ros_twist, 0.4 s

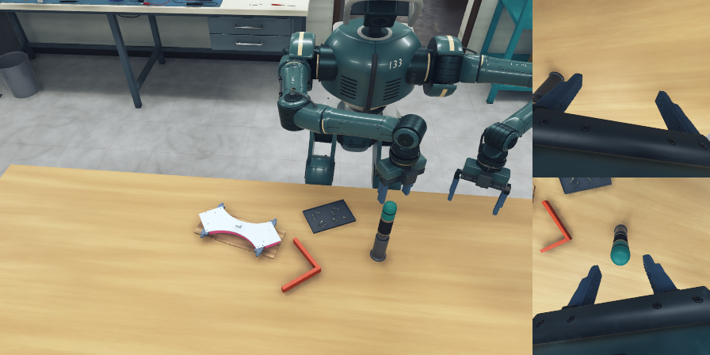R 486 58 274, 0 0 -100, -49 87 0, 63. L 403 298 171, 24 -9 -97, 34 94 0, 110. Base. Camera 1273 -139 1123, -69 -12 -72, -13 99 -4

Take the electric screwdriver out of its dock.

right_twist: {linear: {x: 0.002, y: 0.000, z: -0.016}, angular: {x: 0.00, y: 0.00, z: 0.01}}
right_gripper: {position: 0.063}
left_twist: {linear: {x: 0.000, y: 0.000, z: 0.000}, angular: {x: 0.00, y: 0.00, z: 0.00}}
left_gripper: {position: 0.110}
cmd_vel: {linear: {x: 0.000, y: 0.000}, angular: {z: 0.000}}
